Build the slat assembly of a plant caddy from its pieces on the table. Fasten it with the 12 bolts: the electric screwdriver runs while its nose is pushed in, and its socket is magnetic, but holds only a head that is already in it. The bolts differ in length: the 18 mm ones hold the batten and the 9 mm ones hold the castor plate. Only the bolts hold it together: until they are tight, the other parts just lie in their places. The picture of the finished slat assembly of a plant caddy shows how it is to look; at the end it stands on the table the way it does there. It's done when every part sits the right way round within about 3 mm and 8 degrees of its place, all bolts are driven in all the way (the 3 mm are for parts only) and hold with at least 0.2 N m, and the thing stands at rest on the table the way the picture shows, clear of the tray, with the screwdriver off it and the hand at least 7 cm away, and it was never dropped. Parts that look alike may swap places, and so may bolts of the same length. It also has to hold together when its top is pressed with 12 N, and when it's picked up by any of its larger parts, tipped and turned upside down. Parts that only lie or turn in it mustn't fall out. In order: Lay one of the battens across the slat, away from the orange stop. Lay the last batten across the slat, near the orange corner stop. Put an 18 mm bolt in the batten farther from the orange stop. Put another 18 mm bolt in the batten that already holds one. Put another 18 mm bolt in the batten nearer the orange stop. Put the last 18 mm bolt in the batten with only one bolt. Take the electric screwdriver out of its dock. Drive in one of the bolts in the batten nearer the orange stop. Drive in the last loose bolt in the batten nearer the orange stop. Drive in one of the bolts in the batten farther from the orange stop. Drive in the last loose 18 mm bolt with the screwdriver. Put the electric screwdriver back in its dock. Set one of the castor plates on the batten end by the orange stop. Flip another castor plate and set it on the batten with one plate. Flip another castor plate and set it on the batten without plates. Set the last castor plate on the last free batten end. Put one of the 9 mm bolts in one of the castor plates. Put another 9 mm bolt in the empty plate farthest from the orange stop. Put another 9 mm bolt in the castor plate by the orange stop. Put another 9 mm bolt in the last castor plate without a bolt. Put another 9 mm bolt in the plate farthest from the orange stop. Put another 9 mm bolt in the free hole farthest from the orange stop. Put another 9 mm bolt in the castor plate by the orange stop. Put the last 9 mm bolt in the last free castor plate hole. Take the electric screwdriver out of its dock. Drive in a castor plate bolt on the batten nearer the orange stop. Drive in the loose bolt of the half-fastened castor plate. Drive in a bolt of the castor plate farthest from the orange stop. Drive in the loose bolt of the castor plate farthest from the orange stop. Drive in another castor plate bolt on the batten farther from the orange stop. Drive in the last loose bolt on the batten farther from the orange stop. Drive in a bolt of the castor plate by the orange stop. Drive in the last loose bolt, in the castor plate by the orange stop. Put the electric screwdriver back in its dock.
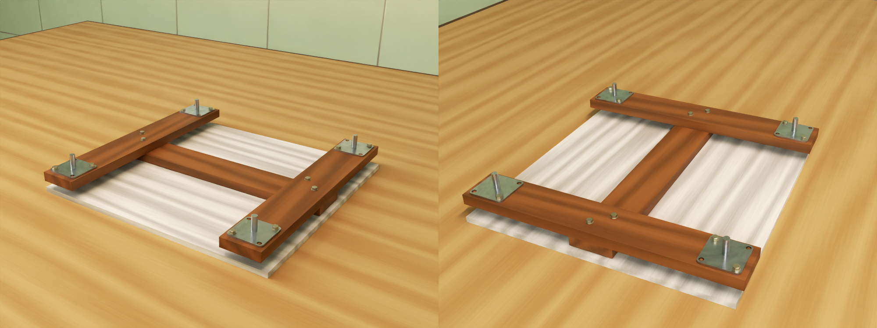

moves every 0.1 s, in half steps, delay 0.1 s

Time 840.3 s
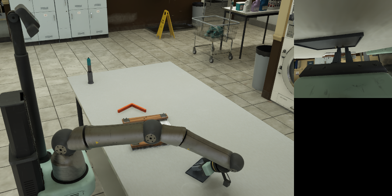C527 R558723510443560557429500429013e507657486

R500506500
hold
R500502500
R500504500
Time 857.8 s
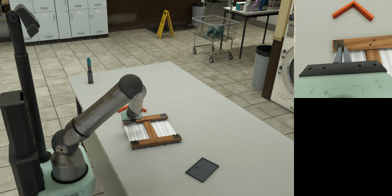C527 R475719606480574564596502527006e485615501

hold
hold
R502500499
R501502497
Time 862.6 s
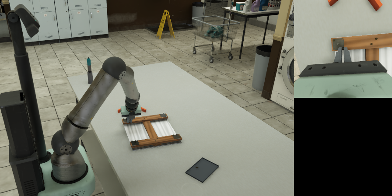C527 R475720606487591539596503527006e468603520

hold
hold
hold
hold
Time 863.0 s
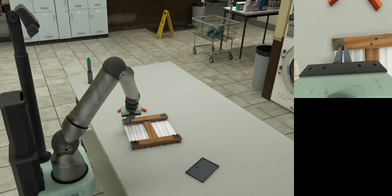C527 R475720606487591539596503527006e468603520

hold
hold
hold
hold
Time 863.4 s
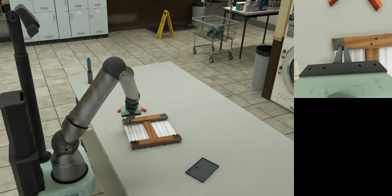C527 R475720606487591539596503527006e468603520

hold
hold
hold
hold
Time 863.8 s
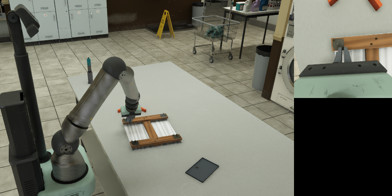C527 R475720606487591539596503527006e468603520

hold
hold
hold
hold
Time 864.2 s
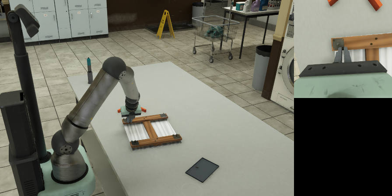C527 R475720606487591539596503527006e468603520

hold
hold
hold
hold
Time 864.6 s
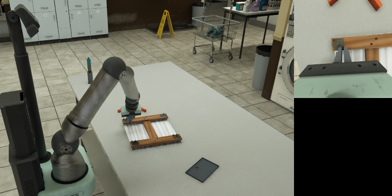C527 R475720606487591539596503527006e468603520

hold
hold
hold
hold
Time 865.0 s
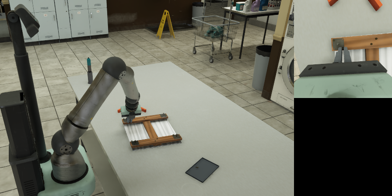C527 R475720606487591539596503527006e468603520

hold
hold
hold
hold
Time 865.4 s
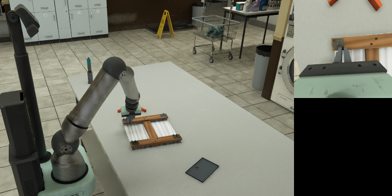C527 R475720606487591539596503527006e468603520

hold
hold
hold
hold
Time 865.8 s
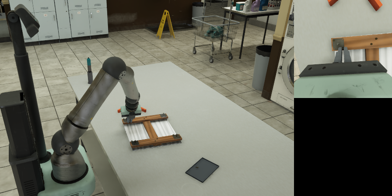C527 R475720606487591539596503527006e468603520

hold
hold
hold
hold
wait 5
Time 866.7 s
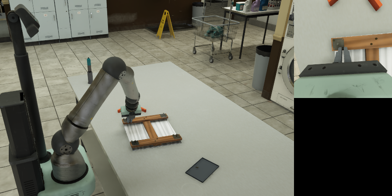C527 R475720606487591539596503527006e468603520

hold
hold
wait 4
R499504503500500500514
R499504503500500500505
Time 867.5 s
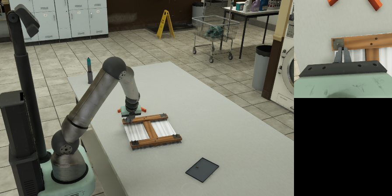C527 R475720606487591539596503527008e468603520

hold
R498502501
hold
R502488499496506497500
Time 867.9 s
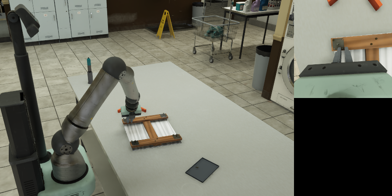C527 R475720606487591539596502527011e468603520

R504470500489516497500
R513456495479530495505
R526454489470544495500
R534464487464554496500
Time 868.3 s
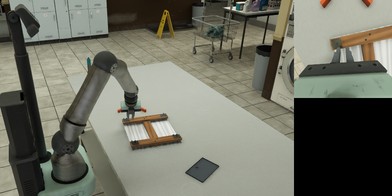C527 R477713605495595529600502510016e458598523

R542482485462556500503
R545494483463556506500
R547498482464556510503
R546500485465556514500
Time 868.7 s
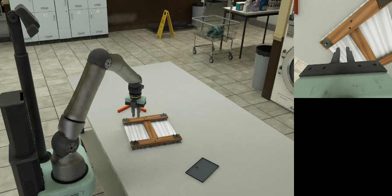C527 R488709601498600499592501461022e452600535

R546500485466556518503
R546500485470556520500
R547498486472556524504
R550498487475554529500
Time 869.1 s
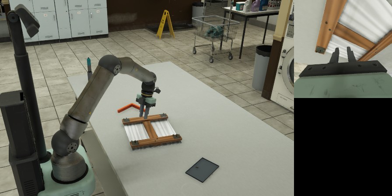C527 R497708598481596482571501429029e460609543

R550500487478554532503
R549500485481556533500
R550498487486556534503
R552498486490556537500
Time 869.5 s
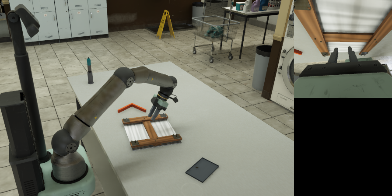C527 R508708596450585481534500406035e474625547

R551498484493556538503
R548500484498554535500
R544500486502550533500
R537500489504542529500
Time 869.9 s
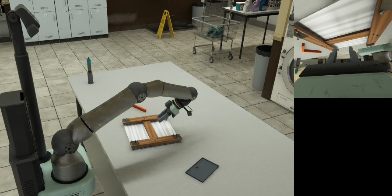C527 R519707592426567505493499400038e489641542

R532500492506534524500
R522500495504526516500
R516500496503518510505
R508500498503508505500
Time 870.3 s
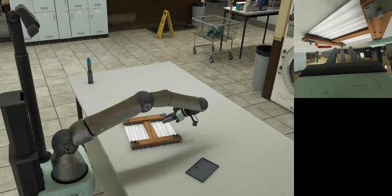C527 R525707590420554526469499405040e497649533

hold
R500500500500500500497
hold
R500500500
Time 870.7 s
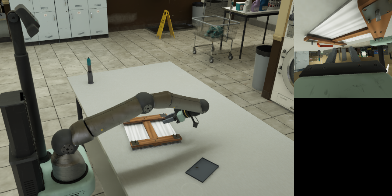C527 R526707590419553527468499405040e497650533

hold
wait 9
B500497500
B500490500
B501480500
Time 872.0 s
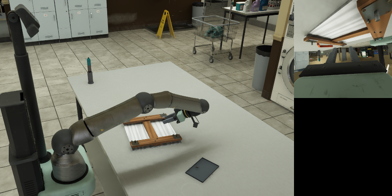C527 R526707589419553527468499405040e498649531

B501468500
B500458500
B501451500
B501445500
